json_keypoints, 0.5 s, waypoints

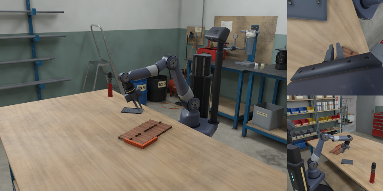R 416 -235 75, -20 38 -90, -59 69 42, 11. Base. Camera 1806 550 660, -84 -46 -30, -48 88 0
{"arm": {"points": [440.4, -281.2, 183.6, 425.4, -246.1, 68.7, 407.0, -224.6, 82.0]}, "base": [0.0, 0.0, 0.000]}

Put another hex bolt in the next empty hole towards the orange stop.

{"arm": {"points": [400.5, -293.5, 181.0, 350.5, -292.1, 70.8, 347.6, -261.6, 77.0]}}
